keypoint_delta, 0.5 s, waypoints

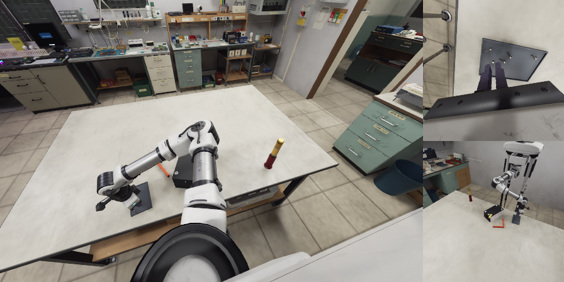R -339 680 250, 5 100 7, -77 0 64, 10. Base. Head -17 47. Camera 720, 0 73 69, 100 0 0

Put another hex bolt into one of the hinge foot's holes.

R494523493500501501500501501 E501500
